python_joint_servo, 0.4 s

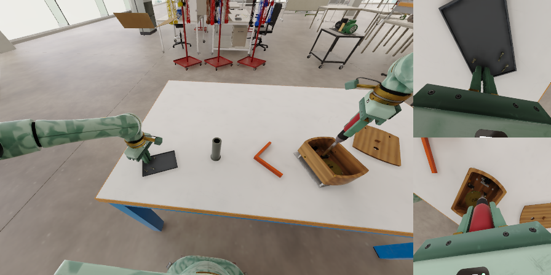R joints 85 55 -58 70 123 -131 -2, 565 -456 962, 1 1 -100, 87 -50 0, 35. L joints 89 54 -103 98 102 -81 150, 489 303 776, 0 0 -100, -98 18 0, 6. Torso joints 265. Base. Head 6 48. Camera 175 8 1298, 67 6 -74, 10 -100 0
right.servo_j([1.481, 0.960, -1.006, 1.227, 2.145, -2.288, -0.030])
right.gripper.move(0.035)
left.servo_j([1.553, 0.946, -1.803, 1.719, 1.783, -1.417, 2.625])
left.gripper.move(0.006)
torso.move(0.265)
base.move(0.000, 0.000, 0.000)
head.move(0.096, 0.833)

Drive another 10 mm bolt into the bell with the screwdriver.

right.servo_j([1.468, 0.960, -1.000, 1.226, 2.131, -2.271, -0.045])
right.gripper.move(0.024)
left.servo_j([1.554, 0.937, -1.808, 1.748, 1.772, -1.421, 2.667])
left.gripper.move(0.007)
